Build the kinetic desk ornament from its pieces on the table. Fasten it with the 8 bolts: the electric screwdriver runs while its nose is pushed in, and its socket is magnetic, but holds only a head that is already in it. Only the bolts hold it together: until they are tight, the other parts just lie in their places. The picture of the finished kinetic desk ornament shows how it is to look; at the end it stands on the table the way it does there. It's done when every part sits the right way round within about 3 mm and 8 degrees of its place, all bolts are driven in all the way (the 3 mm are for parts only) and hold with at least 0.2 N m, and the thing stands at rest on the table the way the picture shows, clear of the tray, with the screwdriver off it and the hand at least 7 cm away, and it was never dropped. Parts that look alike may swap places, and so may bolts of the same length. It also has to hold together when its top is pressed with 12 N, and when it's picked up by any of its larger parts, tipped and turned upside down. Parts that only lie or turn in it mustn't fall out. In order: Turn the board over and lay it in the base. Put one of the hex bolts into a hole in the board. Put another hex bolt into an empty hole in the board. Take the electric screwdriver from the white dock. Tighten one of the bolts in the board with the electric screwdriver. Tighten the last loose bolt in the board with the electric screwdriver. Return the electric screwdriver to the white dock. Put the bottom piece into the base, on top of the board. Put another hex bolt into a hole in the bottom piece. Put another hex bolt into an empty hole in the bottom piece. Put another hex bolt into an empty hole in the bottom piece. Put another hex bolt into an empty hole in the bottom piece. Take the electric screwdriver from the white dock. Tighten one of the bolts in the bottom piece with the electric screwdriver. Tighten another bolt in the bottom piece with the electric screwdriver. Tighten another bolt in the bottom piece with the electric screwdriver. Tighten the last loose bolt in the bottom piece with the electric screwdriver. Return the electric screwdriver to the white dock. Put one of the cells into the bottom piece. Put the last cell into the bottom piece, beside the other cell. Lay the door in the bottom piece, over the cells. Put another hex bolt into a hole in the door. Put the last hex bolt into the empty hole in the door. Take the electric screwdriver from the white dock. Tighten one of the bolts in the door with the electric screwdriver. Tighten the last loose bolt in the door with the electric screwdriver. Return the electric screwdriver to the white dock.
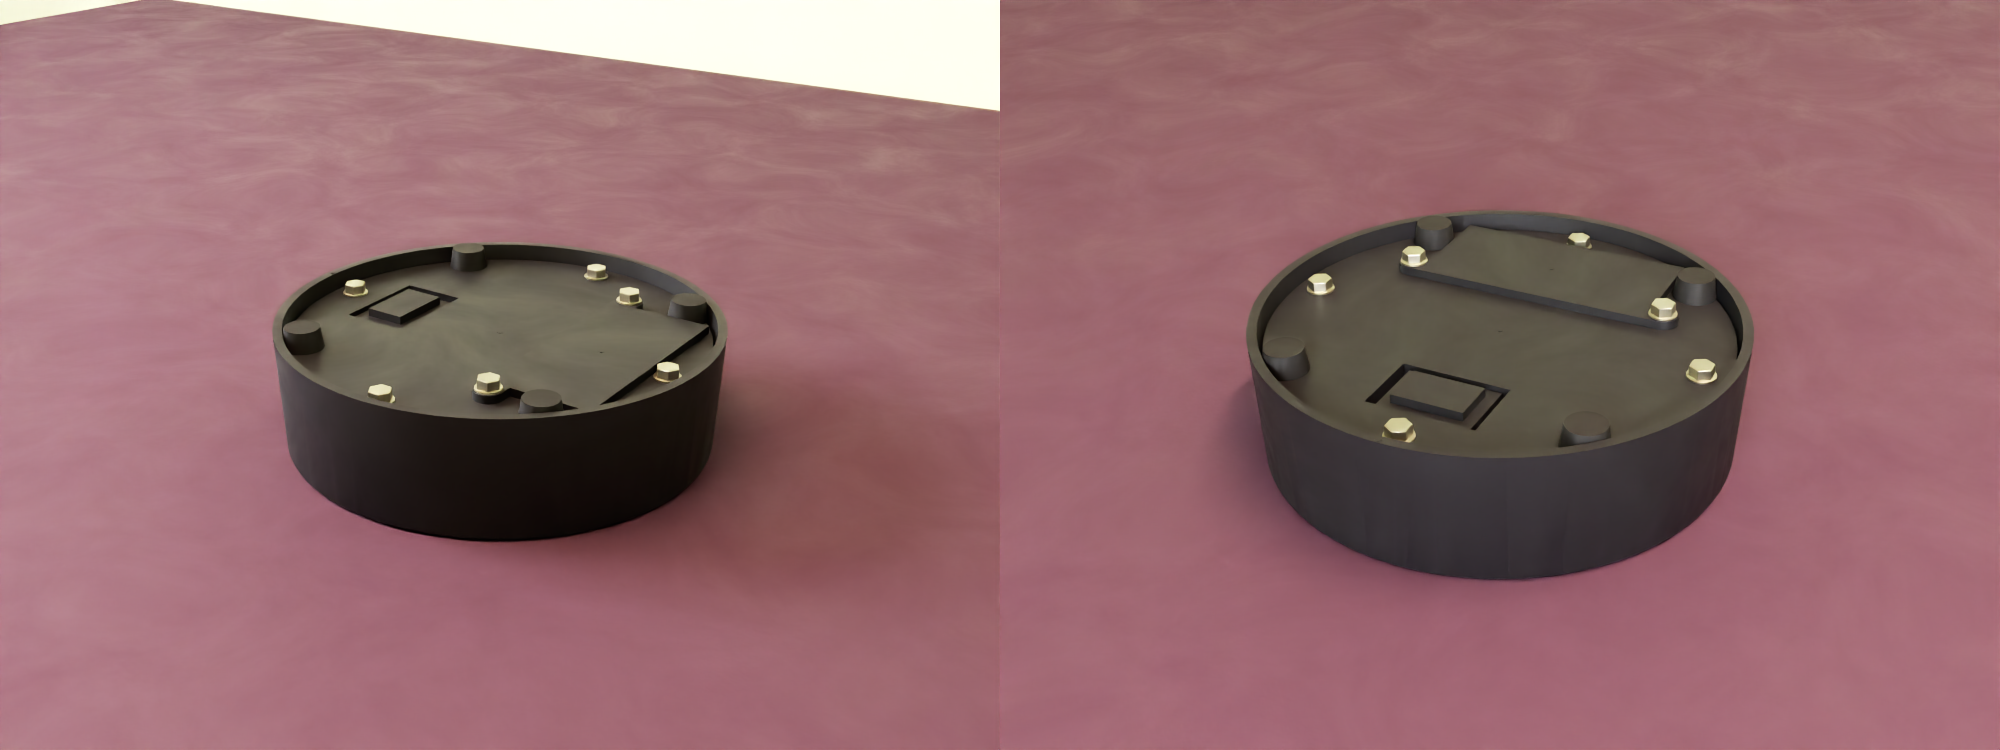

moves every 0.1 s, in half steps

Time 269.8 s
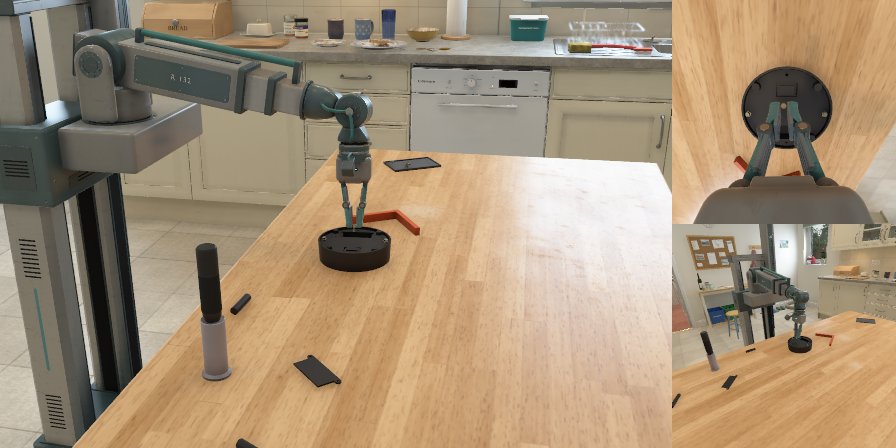C520 R503638637500598482401502512008e480577654

R481544438490508492500
R492540467
R497532486
R501526496
R500520500
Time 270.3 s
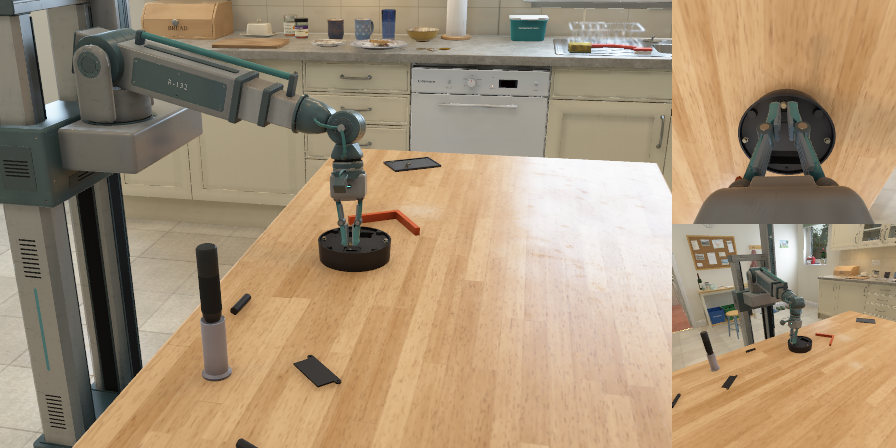C520 R501645631502598479401505514008e477583649

hold
hold
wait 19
R502502500
R502506500
R502508500
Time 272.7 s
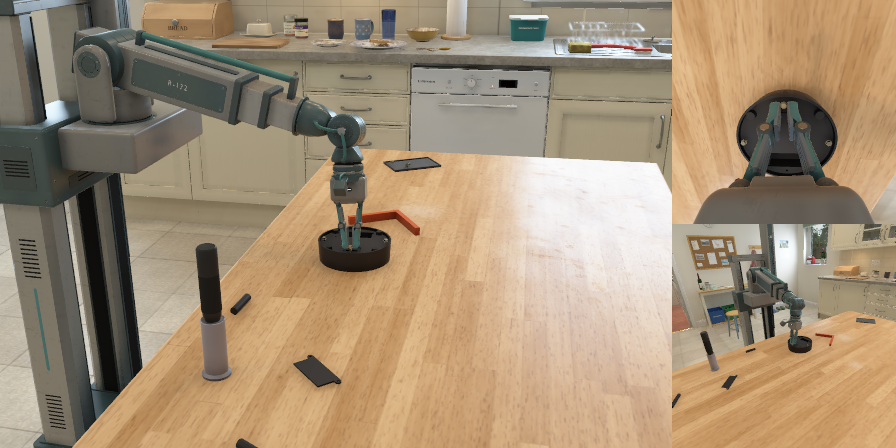C520 R502646631502598479401505514008e477585649

R500510500
hold
R500504500
hold
hold
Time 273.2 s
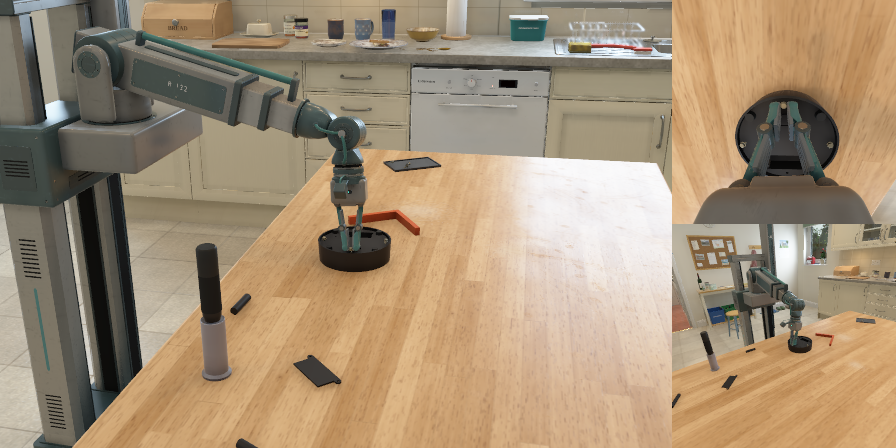C520 R502647631502598479401505514008e477586649

hold
hold
hold
hold
hold
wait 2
